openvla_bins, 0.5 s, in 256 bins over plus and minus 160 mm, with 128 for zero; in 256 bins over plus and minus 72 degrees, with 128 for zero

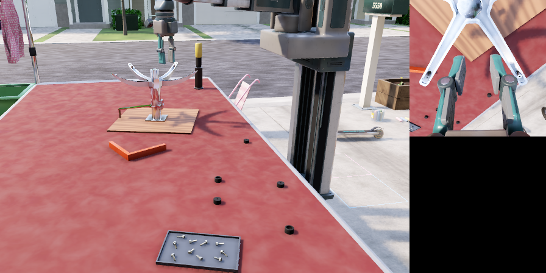R -135 -276 1302, 1 94 35, 68 -26 69, 31. Base. Camera 456, 0 -93 -36

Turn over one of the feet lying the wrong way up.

197 174 90 124 121 116 86 128 128 128
